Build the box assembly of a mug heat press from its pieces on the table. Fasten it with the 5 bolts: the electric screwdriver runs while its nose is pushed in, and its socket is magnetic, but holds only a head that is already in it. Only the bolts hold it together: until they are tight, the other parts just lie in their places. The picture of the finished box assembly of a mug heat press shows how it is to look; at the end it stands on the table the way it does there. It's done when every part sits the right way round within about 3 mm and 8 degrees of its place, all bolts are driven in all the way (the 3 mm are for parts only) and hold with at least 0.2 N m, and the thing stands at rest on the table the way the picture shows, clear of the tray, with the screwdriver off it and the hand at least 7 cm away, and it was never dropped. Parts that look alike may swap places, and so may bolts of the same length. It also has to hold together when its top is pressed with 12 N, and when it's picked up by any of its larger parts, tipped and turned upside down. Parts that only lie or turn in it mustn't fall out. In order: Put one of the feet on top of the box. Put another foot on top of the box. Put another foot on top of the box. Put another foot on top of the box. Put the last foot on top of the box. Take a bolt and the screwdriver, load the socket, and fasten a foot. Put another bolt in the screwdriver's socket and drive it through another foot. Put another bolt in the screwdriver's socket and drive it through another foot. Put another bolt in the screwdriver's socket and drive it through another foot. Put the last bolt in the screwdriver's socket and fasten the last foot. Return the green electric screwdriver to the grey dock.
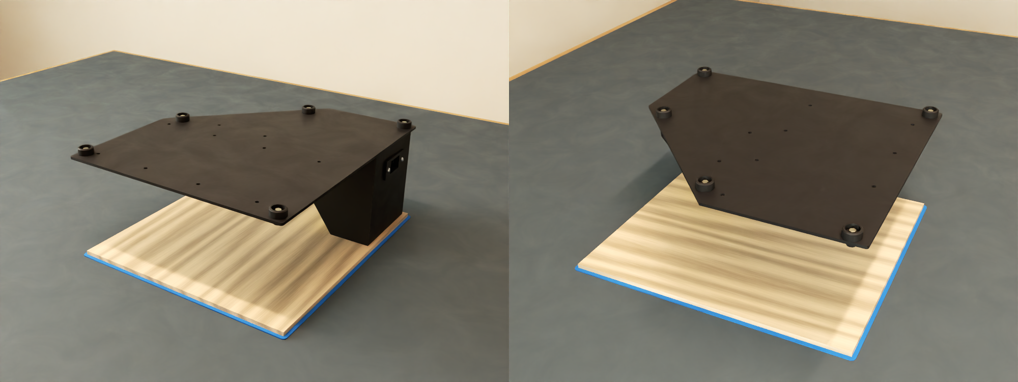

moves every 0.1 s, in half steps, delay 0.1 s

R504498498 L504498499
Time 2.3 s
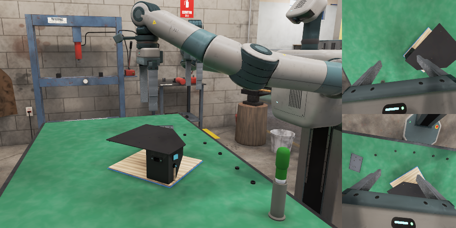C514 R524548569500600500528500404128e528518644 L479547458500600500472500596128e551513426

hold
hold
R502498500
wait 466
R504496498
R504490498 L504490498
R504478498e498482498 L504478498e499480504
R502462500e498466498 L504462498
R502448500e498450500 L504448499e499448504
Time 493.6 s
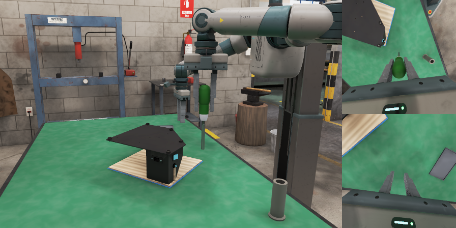C514 R511599602500600500472500596036e525531686 L526551457500600500600500494036e602487425

L610500443500476500500
L610500443500476500500e621490502
L610500443500476498500
L610502443500476498500e617494515
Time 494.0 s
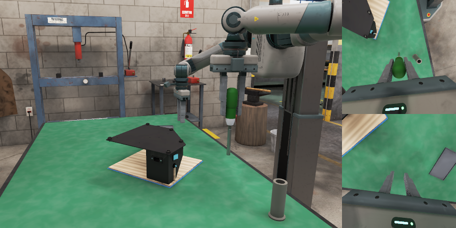C514 R511599601500600500472500596036e525531686 L545552447499600500600501509036e624483424

Re503498496 L610502443500478498500
L608504444500480500500e614492526
L602508446500484500500
L589516454500486500500
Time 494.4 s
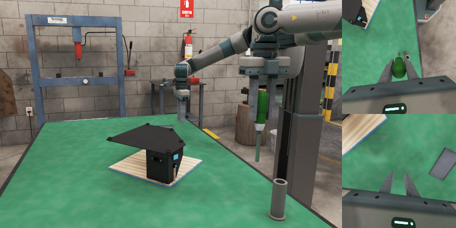C514 R511598602500600500472500596036e525532686 L561552438500600500598500521036e646480427

L568520465498490500500
L540526479
L519524491e511504505
L508514499
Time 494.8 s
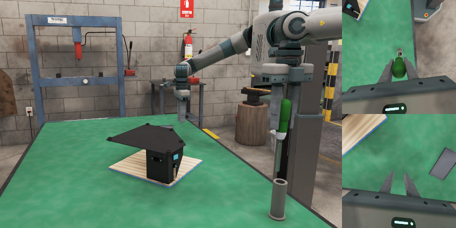C514 R511599602500600500472500596036e525532686 L574557430500600500596501527036e659480432

hold
L502496502500500500500
hold
hold
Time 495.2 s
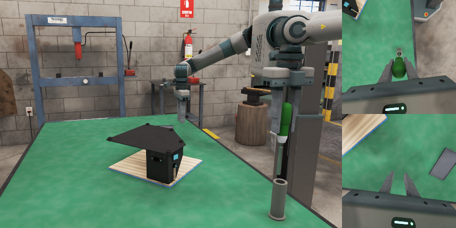C514 R511599602500600500472500596036e525532686 L575559430500600500596500528036e660481432

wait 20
L502496502
L504500498
L505504493
L507512489
L506522487
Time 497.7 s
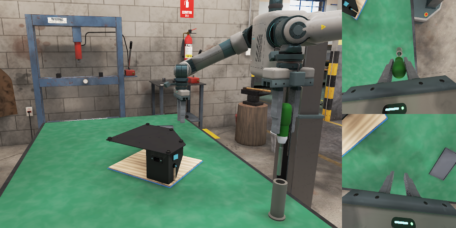C514 R511599602500600500472500596036e525532686 L575560429500600500596500528036e660481432

L505540491
L504556498
L502570502e481510492
L502576502
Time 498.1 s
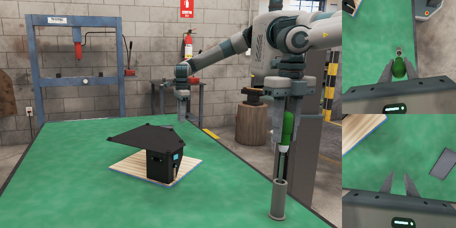C514 R511599602500600500472500596036e525532686 L575566427500600500596500528036e659481432

L502580504
L502578504
L502566504
L502552504
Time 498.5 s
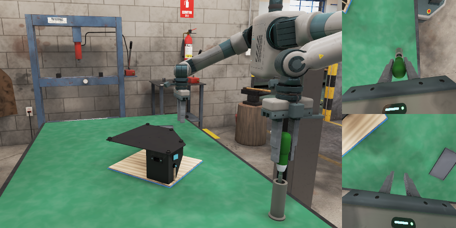C514 R511599602500600500472500596036e525532686 L575581427500600500596500528036e655482430

L504532501e485510494
L502518502
L502506502
L502504502
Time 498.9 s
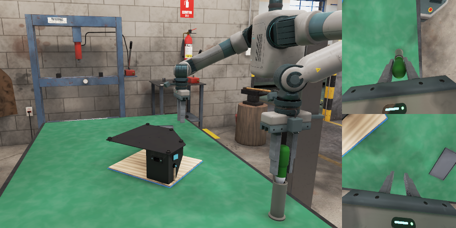C514 R511598602500600500472500596036e526531686 L575589427500600500596500527036e652483429

hold
hold
hold
hold
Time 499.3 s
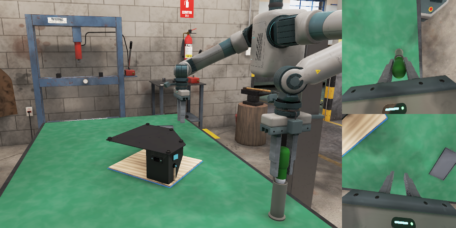C514 R511599601500600500472500596036e526531686 L576590427500600499596500527036e651483429

hold
hold
L501496504500500500534
L501498504
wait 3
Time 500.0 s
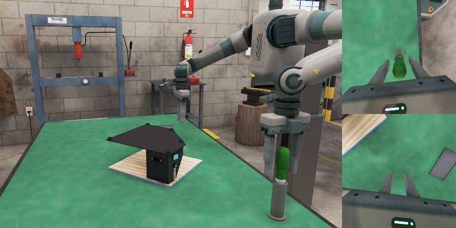C514 R511599602500600500472500596036e526531686 L575590428500600499596500527070e651483429

R502498502 L504488501
L502474502
L502448502
L502424502
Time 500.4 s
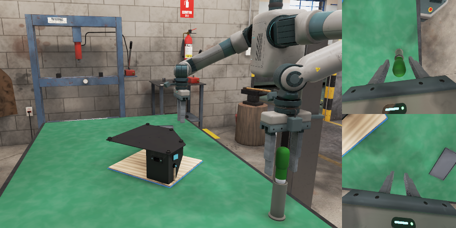C514 R511599602500600500472500596036e526531686 L575588427500600499596500527070e652483429

L504408499e530496510
L504402501
L502406502
L502418504
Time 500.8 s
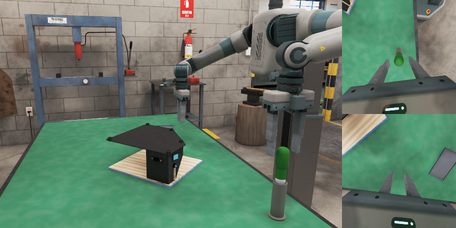C514 R511599602500600500472500596036e526531686 L576572427500600499596500528070e657482431

L502434504
L500450502
L502468502e500504500
hold
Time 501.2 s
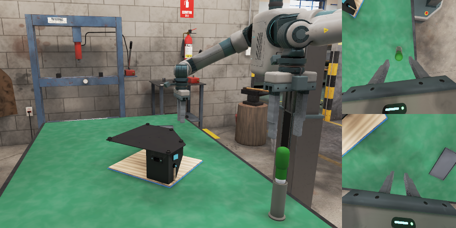C514 R511599602500600500472500596036e526531686 L576561427500600499596500527070e660480432

L502494502
hold
hold
hold
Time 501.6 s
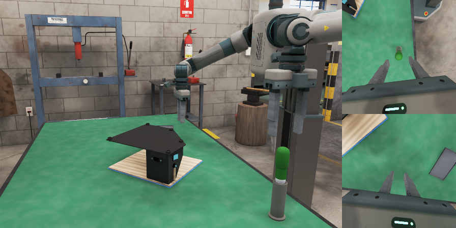C514 R511599602500600500472500596036e526531686 L576560427500600499596500527070e660481432

hold
hold
hold
hold
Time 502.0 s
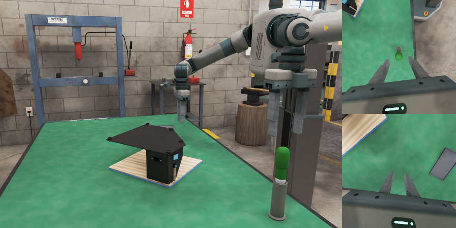C514 R511599602500600500472500596036e526531686 L576560427500600499596500528070e660481432

hold
hold
hold
hold
